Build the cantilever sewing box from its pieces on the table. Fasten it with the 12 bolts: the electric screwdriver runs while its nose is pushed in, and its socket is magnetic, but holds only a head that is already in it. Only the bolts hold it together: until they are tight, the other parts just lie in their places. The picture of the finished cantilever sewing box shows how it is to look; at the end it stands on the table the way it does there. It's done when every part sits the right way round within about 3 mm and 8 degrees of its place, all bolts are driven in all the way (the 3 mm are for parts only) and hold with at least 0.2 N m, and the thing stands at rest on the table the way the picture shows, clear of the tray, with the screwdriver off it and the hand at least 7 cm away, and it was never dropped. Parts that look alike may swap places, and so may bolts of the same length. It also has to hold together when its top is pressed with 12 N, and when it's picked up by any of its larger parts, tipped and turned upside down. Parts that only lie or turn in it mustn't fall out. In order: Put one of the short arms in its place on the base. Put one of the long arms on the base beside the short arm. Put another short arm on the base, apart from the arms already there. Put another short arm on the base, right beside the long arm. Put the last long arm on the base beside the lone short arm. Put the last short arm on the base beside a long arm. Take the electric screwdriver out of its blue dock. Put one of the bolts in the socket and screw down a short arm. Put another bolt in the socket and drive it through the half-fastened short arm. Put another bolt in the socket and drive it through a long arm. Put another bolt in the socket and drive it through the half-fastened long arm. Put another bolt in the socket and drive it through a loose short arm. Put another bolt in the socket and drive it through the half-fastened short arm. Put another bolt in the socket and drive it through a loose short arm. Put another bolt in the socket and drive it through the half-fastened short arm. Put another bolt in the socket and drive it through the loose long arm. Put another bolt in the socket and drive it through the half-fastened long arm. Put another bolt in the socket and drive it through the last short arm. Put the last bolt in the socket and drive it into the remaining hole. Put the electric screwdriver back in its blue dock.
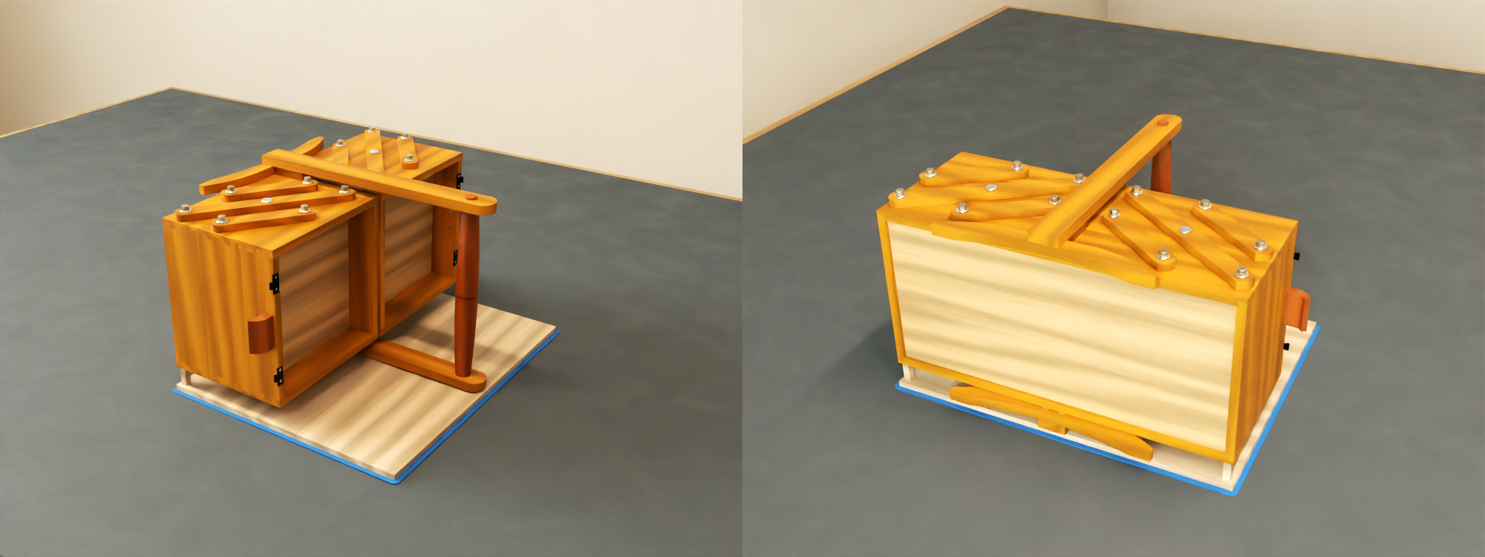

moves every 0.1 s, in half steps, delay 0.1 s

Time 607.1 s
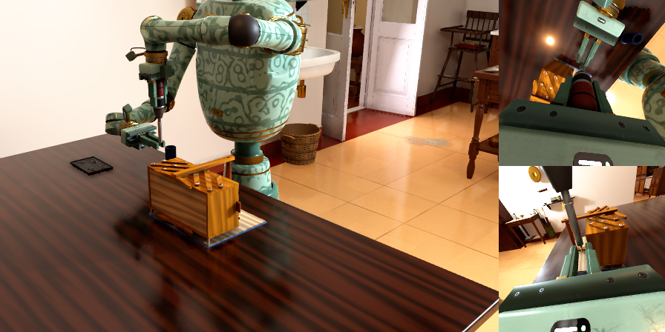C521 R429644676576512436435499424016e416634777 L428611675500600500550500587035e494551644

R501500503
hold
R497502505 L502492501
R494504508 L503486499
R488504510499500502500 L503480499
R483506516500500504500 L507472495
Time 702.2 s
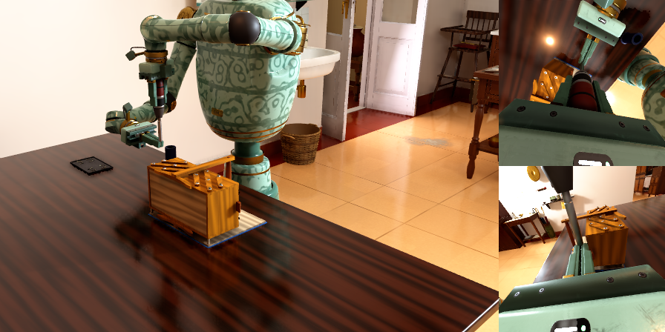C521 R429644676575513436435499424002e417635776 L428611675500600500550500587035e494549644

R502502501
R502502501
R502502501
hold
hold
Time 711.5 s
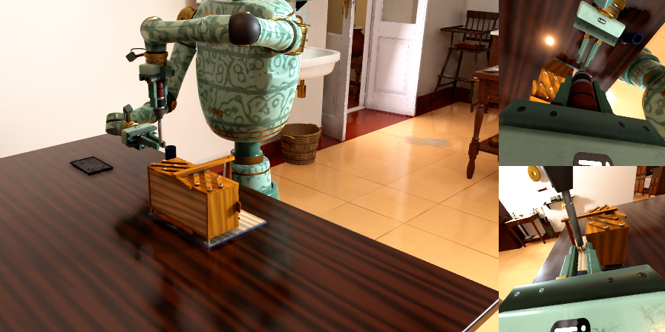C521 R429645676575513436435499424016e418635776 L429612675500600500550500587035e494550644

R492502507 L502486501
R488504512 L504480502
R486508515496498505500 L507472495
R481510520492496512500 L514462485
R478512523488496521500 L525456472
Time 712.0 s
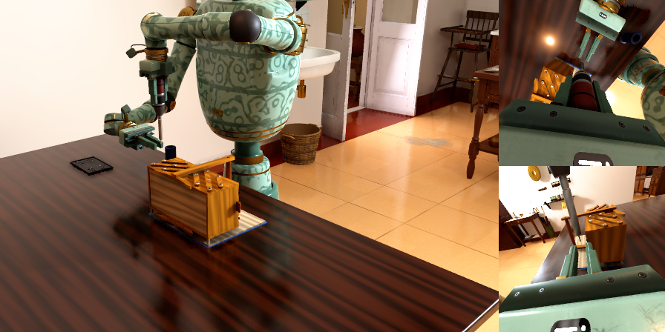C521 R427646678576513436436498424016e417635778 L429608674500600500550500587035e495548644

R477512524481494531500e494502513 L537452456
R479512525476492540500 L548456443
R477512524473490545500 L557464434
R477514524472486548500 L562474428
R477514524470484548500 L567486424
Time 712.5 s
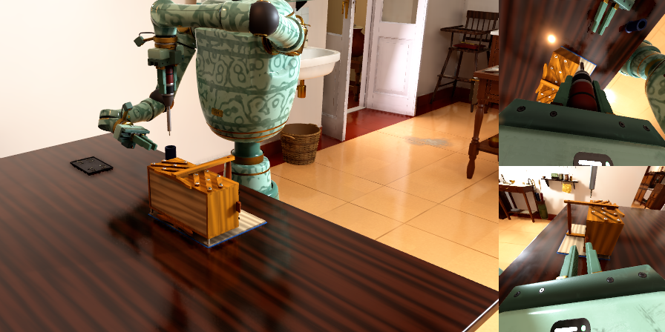C521 R420649684574524437445466423016e414635781 L439598662500600500550500587035e509542640

R475514523471484546500e496498509 L567494422
R476514526473482547500 L568500420
R476514526472480548503 L567506422
R476514526472478548500 L566518425
R476514526473476545496 L559526431
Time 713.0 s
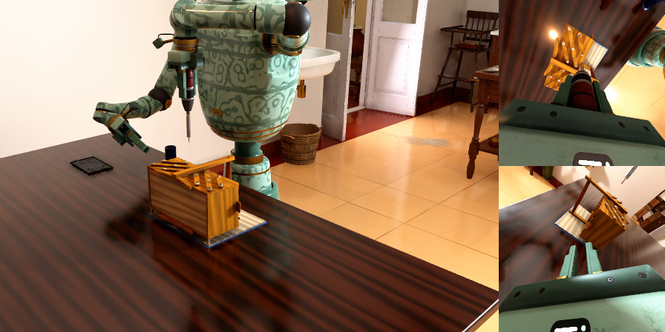C521 R414653690570539440480430431019e412635785 L456597642500600500550500587035e529543637

R476514526475476546500e494500508 L550532440
R475512523475474546500 L540532455
R476512526476472544500 L528528471
R474512525477470542500 L516520486
R473514527477468542500 L507514495
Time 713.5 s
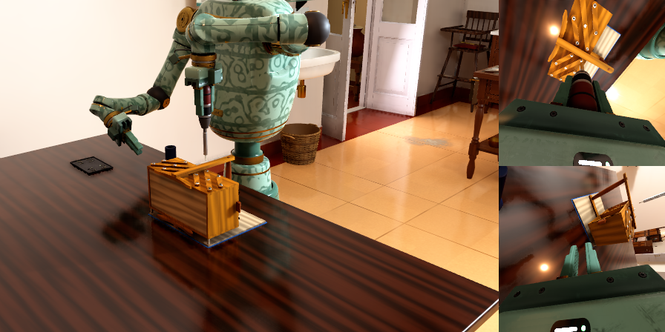C521 R407656696564553445527417451015e410634787 L468605628500600500550500586035e541548636

R476514526477466542503 L503508499
R475514528479466543500e496500507 L500504500
R474512525480466541496
R474512525481462539500 L501498503
R473512527481462539500
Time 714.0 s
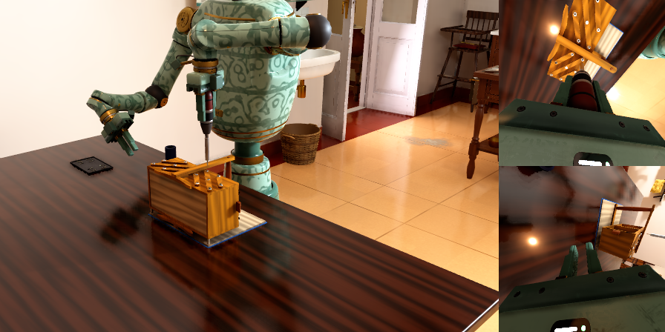C521 R400660703557566451567428481014e408634790 L469608627500600500550500587035e541550636

R475514528481460538500
R474514530483458539500
R475514528484458537500e497498505
R475512528484458537503
R476512526487456536500
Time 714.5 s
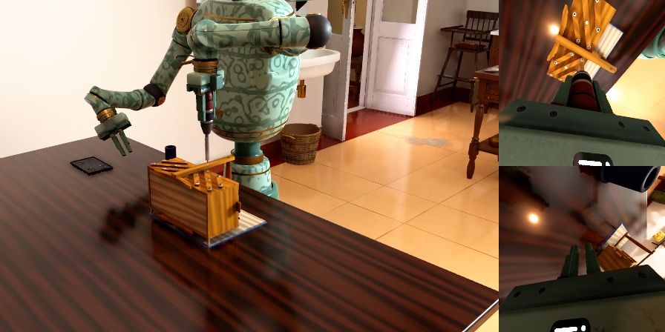C521 R393663709549577459587456521014e406632792 L469608627500600500550500587035e541550636

R473512527488454534495
R473512527489454532500
R473512527490454533500e497500505
R472512529491452531500
R475512528492450530500
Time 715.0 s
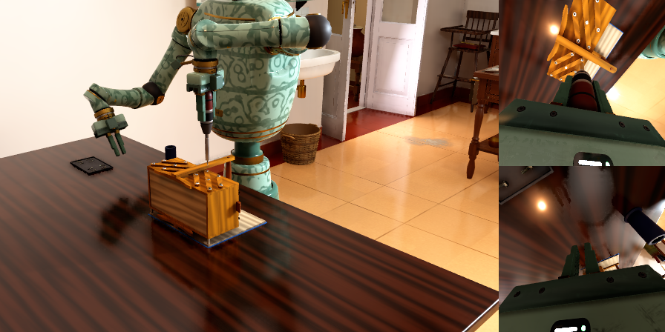C521 R387666716538587468579487559012e404632794 L469608627500600500550500587035e541550636

R473510527492450530500
R473510527495450529503
R475512528496448527500e499498506
R475512528496448527496
R475510528498448526500
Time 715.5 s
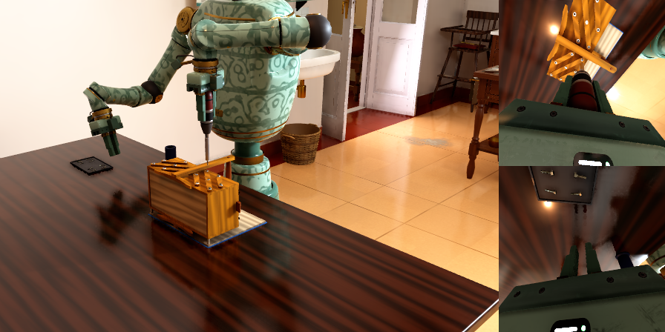C521 R380669723528594478545507589015e403631796 L469608627500600500550500587035e541550636

R472510529501446525500
R473510527502446523500
R473510527503446521500e495498506
R473510527504446520500
R473510527505446518500
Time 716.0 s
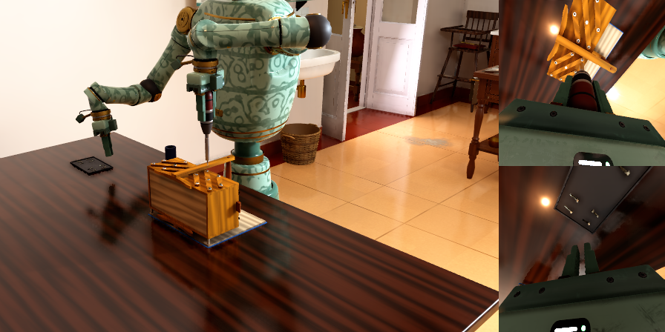C521 R373672731514599490490511599011e401630799 L469608627500600500550500587035e541550636

R473510527505446516500
R476510526507448517500
R480512523506456514500
R484514519506466510500e502500505
R490516511504478506500
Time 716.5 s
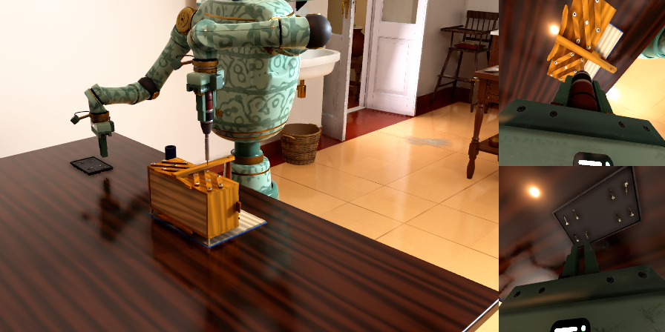C521 R368675737503600499450502587011e399628802 L469608627500600500550500587035e541550636

R495516506500488504500
R498512504
R499506502500500500500
hold
hold
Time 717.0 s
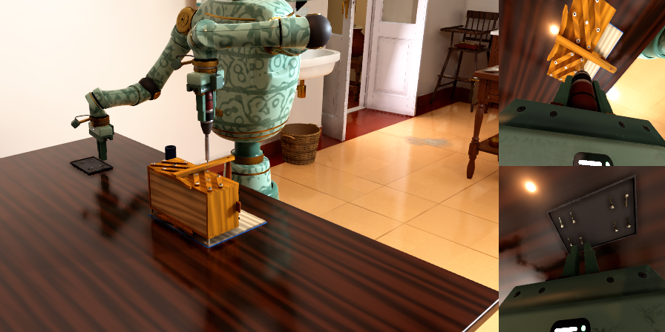C521 R366679738501600501441500581011e400629802 L469608627500600500550500587035e541550636

hold
hold
hold
hold
hold
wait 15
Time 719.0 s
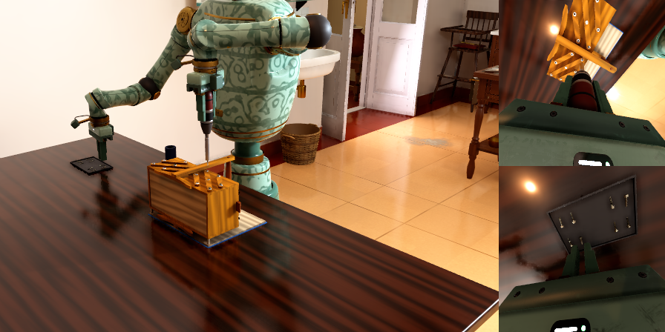C521 R366679738500600501441500581011e400629802 L469608627500600500550500587035e541550636

hold
hold
hold
hold
hold
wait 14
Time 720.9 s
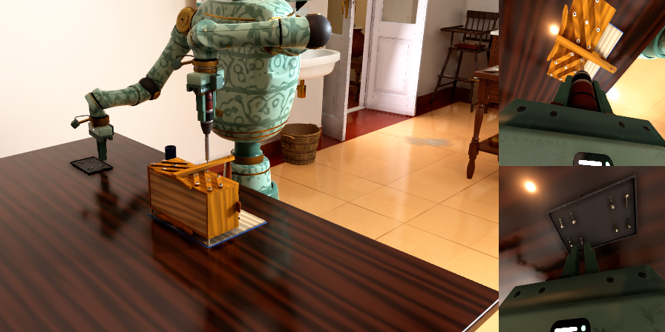C521 R366679738500600501441500581011e400629802 L469608627500600500550500587035e541550636

hold
hold
hold
hold
hold
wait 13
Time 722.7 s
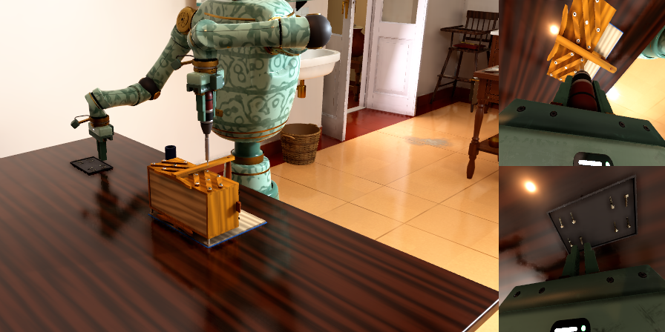C521 R366679738500600501441500581011e400629802 L469608627500600500550500587035e541550636

hold
hold
hold
hold
hold
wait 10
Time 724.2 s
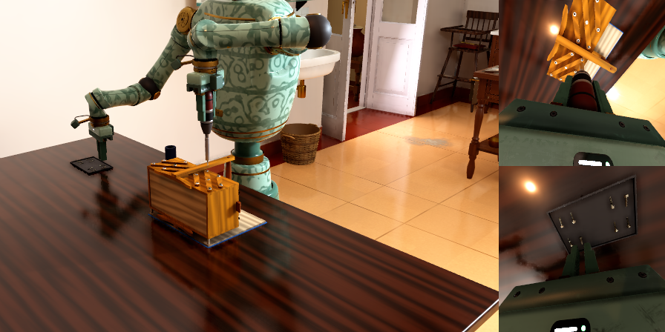C521 R366679738500600501441500581011e400629802 L469608627500600500550500587035e541550636

hold
hold
hold
hold
hold
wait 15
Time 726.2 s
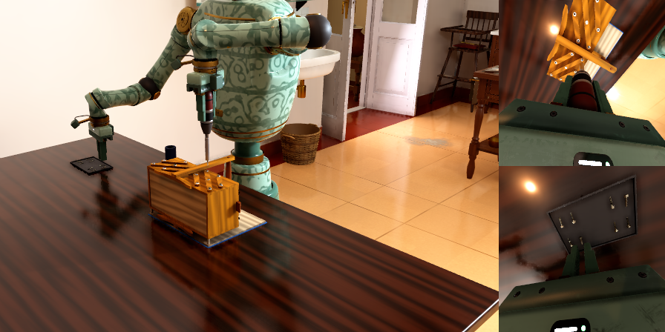C521 R366679738500600501441500581011e400629802 L469608627500600500550500587035e541550636

hold
hold
hold
hold
hold
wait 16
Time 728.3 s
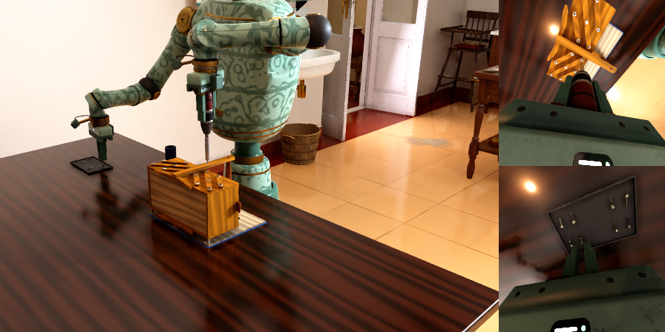C521 R366679738500600501441500581011e400629802 L469608627500600500550500587035e541550636

hold
hold
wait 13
R500502500 L499500502
R500504500 L499502502
R500508500 L498506504
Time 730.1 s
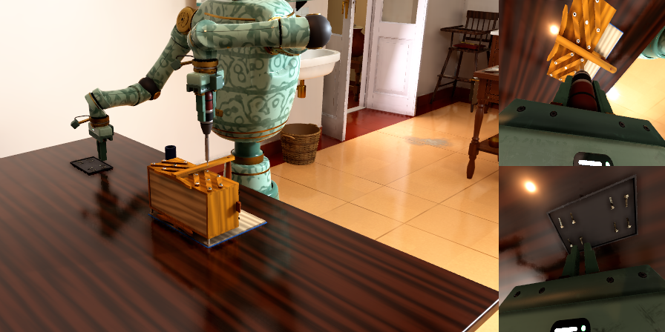C521 R366679738500600501441500581011e400629802 L469608627500600500550500587035e541550636

R501512503 L498508504
R501514503 L496510503
R501514503 L497508501
R500514500 L499504502
R502514501 L501502503
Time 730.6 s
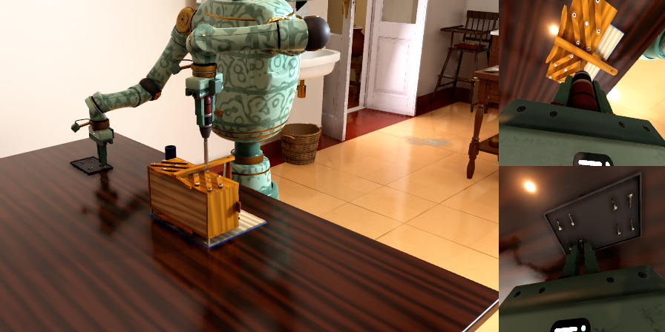C521 R366683738501600501441499581011e400629802 L468611627500600500550500586035e540551636

R502510501 L502502501
R502508501 L502502501
R500506500 L500502500
R500504500 L500504500
R500502500
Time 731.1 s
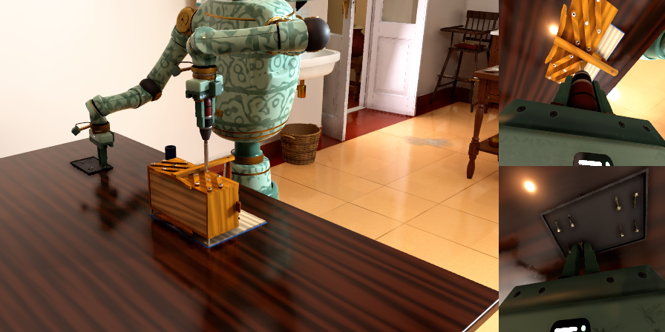C521 R366685738501600501441500581011e401630801 L468613627500600500550500587035e540552636

L502502501
hold
L499500502
R502500501500498500489
hold
